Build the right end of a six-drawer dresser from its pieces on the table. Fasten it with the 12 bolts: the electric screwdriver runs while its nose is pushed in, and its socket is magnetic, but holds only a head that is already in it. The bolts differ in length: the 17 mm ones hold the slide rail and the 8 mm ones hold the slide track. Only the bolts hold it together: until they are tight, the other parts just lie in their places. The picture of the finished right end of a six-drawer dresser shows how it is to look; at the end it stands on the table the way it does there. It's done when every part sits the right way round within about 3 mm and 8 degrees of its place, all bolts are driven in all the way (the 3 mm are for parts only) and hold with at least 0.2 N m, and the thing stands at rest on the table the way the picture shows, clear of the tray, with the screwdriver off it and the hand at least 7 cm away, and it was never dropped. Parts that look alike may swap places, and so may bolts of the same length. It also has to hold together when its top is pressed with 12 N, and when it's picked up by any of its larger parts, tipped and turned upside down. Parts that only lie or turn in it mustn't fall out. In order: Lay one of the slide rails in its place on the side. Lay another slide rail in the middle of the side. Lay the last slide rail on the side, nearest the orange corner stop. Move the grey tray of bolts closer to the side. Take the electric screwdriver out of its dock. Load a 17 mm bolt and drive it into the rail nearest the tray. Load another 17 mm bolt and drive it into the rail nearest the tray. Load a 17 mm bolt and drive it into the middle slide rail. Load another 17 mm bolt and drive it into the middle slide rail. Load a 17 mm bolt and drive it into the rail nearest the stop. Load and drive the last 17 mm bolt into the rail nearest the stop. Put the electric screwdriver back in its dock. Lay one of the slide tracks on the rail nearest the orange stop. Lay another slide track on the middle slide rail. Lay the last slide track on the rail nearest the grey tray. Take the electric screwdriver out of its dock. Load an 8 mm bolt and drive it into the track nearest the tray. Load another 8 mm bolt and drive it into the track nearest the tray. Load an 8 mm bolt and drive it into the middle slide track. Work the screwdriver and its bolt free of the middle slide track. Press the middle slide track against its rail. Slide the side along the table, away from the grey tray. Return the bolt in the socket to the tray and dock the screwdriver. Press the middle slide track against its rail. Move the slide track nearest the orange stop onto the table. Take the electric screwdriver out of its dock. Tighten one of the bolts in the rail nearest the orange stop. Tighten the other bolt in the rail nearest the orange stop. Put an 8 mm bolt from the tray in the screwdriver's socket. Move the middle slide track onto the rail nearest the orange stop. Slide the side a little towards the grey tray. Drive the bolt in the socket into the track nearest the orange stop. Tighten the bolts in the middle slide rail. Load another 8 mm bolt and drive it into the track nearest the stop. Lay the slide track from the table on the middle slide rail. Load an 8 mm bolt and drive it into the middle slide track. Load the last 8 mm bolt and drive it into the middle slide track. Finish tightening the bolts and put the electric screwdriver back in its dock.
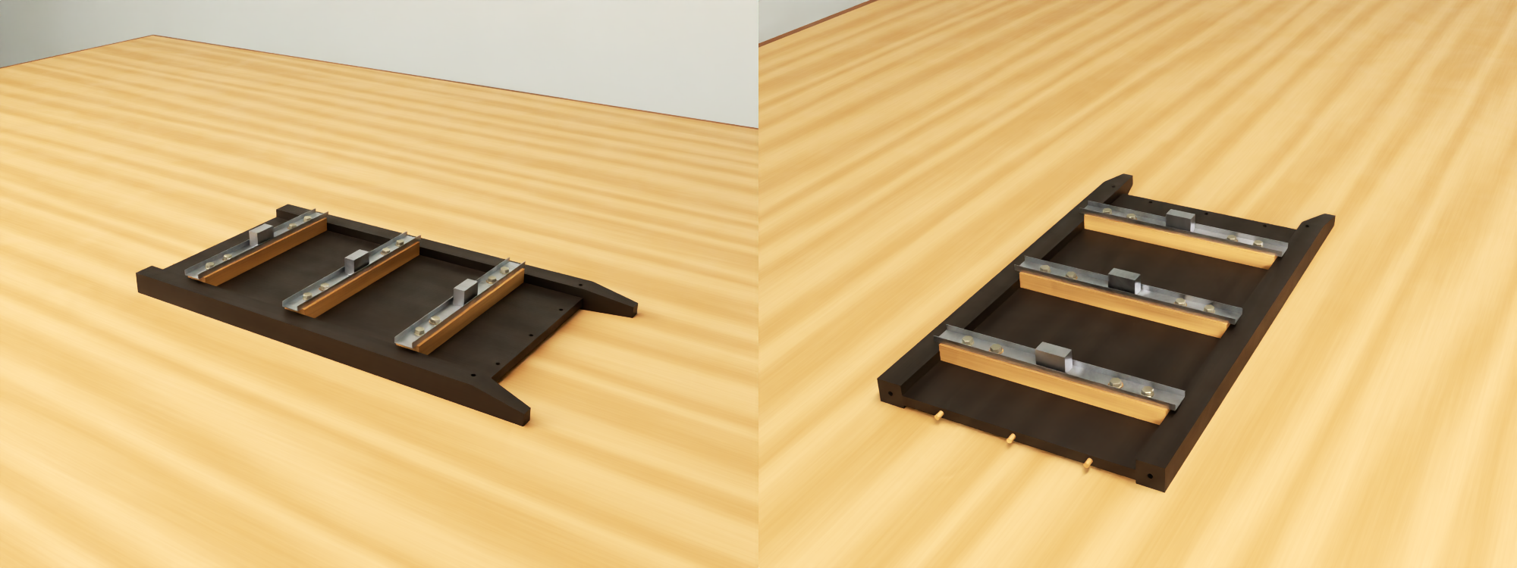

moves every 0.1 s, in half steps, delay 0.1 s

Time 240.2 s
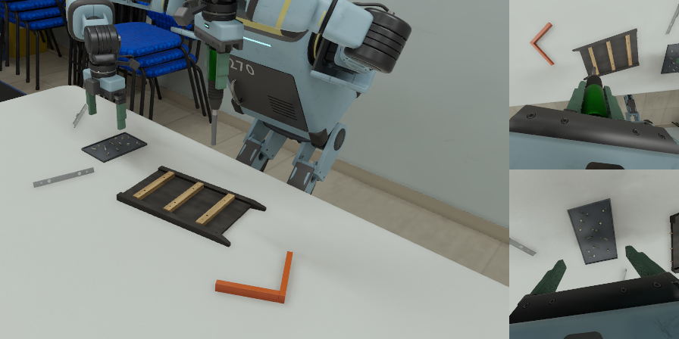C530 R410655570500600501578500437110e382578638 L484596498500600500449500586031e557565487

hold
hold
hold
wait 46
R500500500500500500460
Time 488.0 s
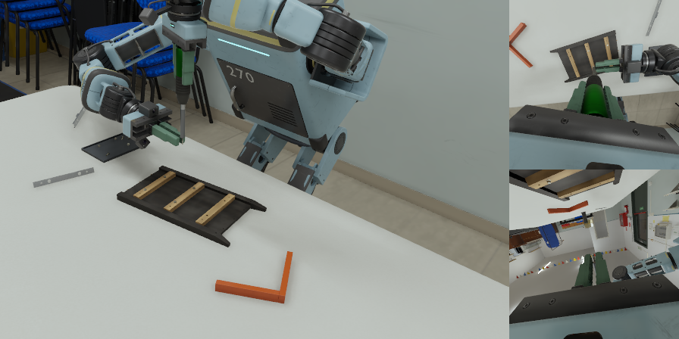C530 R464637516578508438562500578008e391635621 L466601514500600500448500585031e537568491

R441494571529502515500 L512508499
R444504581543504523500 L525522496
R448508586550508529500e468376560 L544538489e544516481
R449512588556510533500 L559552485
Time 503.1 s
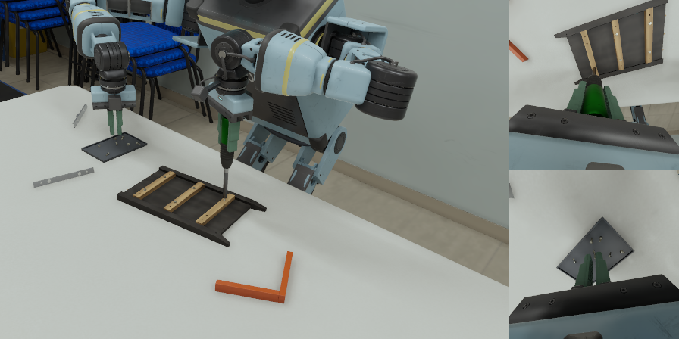C530 R414667577500600500595500530008e380591643 L492636509500600499448501586031e564587482

hold
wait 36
R498502501
R498508501500492500500e500496497 L500502500
R497514502500486500500 L500506500
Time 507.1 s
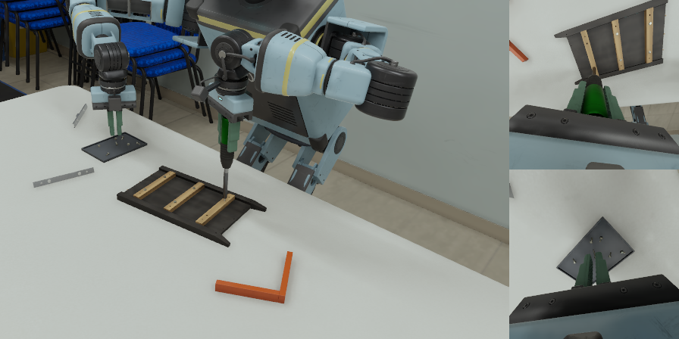C530 R414668577500600501595500531008e380591643 L492636508500600499448501586031e564587482

R498516501 L500508500
R498518501 L499510498
R500516500 L499510498
R500514500
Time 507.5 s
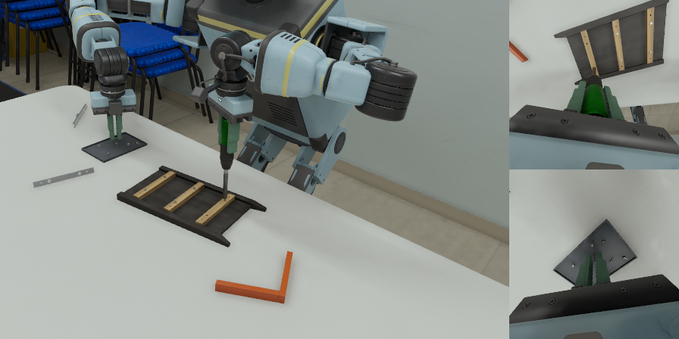C530 R414671577500600501593500536008e380592642 L492636508501600500448501586031e564587482

R500512500 L500508500
R499510498 L501508502
R500510497
R502508499 L502510499
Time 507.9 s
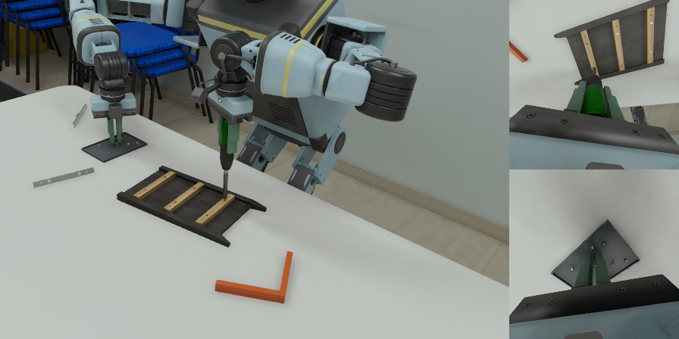C530 R414674577500600501593500536008e380593642 L492637508500600499448501586031e563587482

R500506500
R500504500
hold
R500502500500498500492
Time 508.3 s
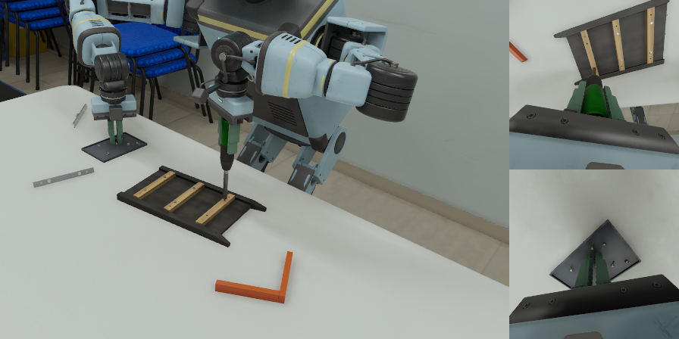C530 R414675577500600500593500536008e380594641 L492637508500600499448501586031e564587482

hold
R500502500500500500500 L499506498
hold
hold
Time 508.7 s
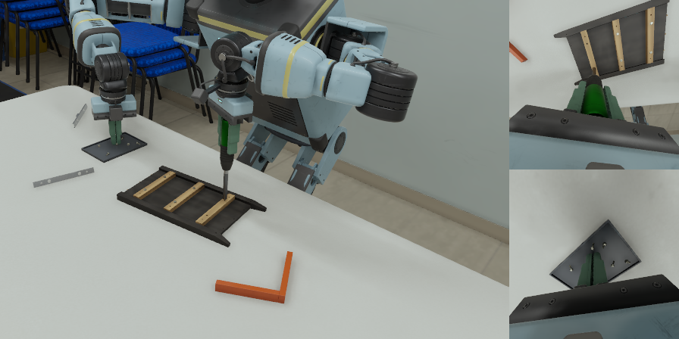C530 R414675577500600500593500537002e380594641 L492637508500600500448500585031e564587482

L500508500
hold
L500508500
L500510500
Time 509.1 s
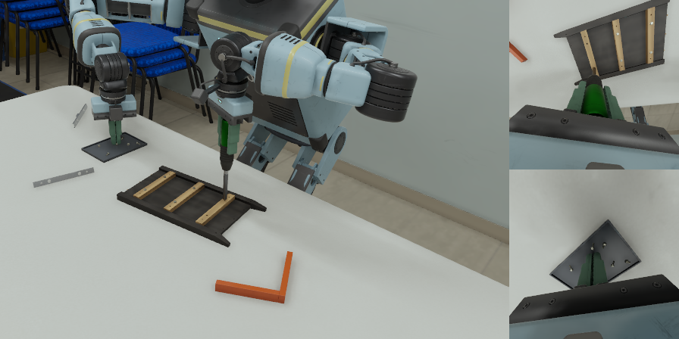C530 R414675577500600500593500536002e380594641 L492637508500600500448501585031e564587482

R500496500
R500490500 L500510500
R500484497
R502484499
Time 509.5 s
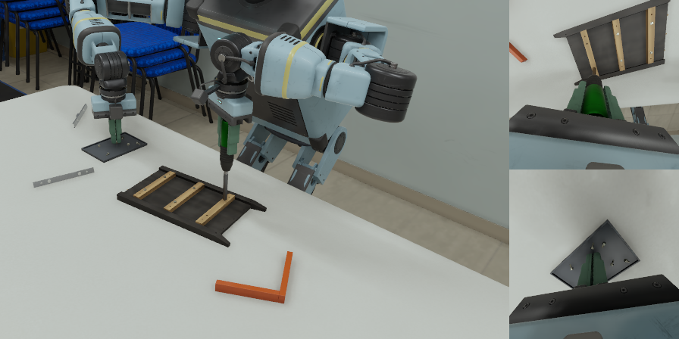C530 R414673577500600500593500537002e380594642 L492637508501600499448501585031e564587482

R500484500
R499488498
R499492498
R499498498
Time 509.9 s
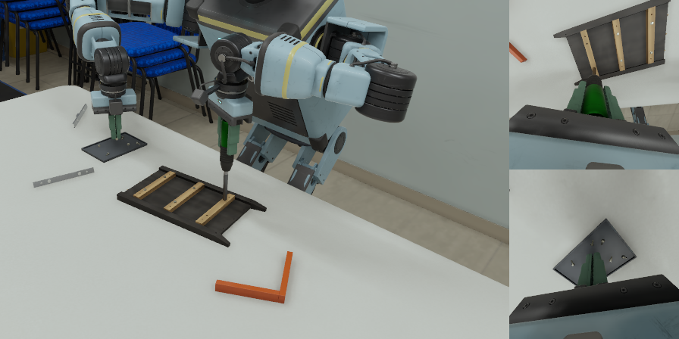C530 R414670577500600500593500537002e380592642 L492637508501600499448501586031e564588482

L500510500
hold
hold
hold
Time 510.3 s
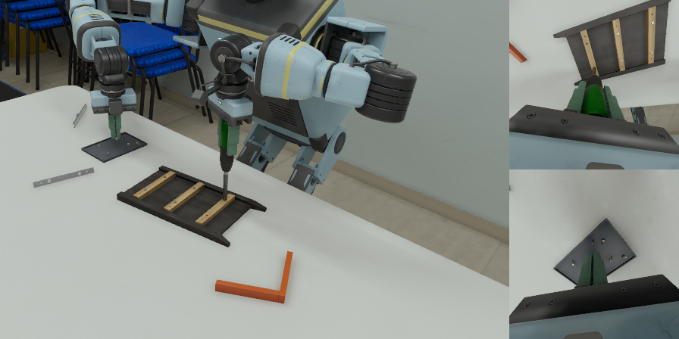C530 R414670577500600500593500537002e380592642 L492638508501600499448501585031e564588482

hold
L500510500
hold
hold
